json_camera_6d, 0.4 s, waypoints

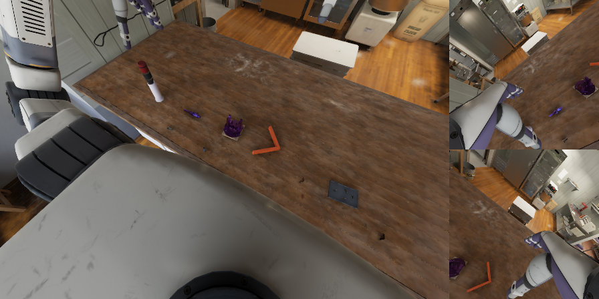R 200 -272 274, 0 45 89, 54 -75 38, 96, tips 15 -12 123, 21 106 124, 4 106 125, -13 107 122, -28 104 102. L -223 -320 413, 0 45 89, -54 75 -38, 96, tips 15 12 123, 21 -106 124, 4 -106 125, -13 -107 122, -28 -104 102. Base. Head 33 63. Camera 651, 0 -45 -89
{"right": {"position": [0.200, -0.272, 0.274], "rotation": [-0.842, -0.482, 0.243, 0.540, -0.752, 0.379], "gripper": 0.096, "thumb": [0.015, -0.012, 0.123], "index": [0.021, 0.106, 0.124], "middle": [0.004, 0.106, 0.125], "ring": [-0.013, 0.107, 0.122], "little": [-0.028, 0.104, 0.102]}, "left": {"position": [-0.223, -0.320, 0.413], "rotation": [0.844, 0.480, -0.240, -0.536, 0.755, -0.378], "gripper": 0.096, "thumb": [0.015, 0.012, 0.123], "index": [0.021, -0.106, 0.124], "middle": [0.004, -0.106, 0.125], "ring": [-0.013, -0.107, 0.122], "little": [-0.028, -0.104, 0.102]}, "base": [0.000, 0.000, 0.000], "head": [0.570, 1.106]}

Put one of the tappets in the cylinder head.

{"right": {"position": [0.203, -0.271, 0.274], "rotation": [-0.842, -0.484, 0.240, 0.540, -0.752, 0.379], "gripper": 0.096, "thumb": [0.015, -0.012, 0.123], "index": [0.021, 0.106, 0.124], "middle": [0.004, 0.106, 0.125], "ring": [-0.013, 0.107, 0.122], "little": [-0.028, 0.104, 0.102]}, "left": {"position": [-0.220, -0.319, 0.411], "rotation": [0.844, 0.481, -0.236, -0.536, 0.754, -0.378], "gripper": 0.096, "thumb": [0.015, 0.012, 0.123], "index": [0.021, -0.106, 0.124], "middle": [0.004, -0.106, 0.125], "ring": [-0.013, -0.107, 0.122], "little": [-0.028, -0.104, 0.102]}, "base": [0.000, 0.035, 0.000], "head": [0.570, 1.106]}
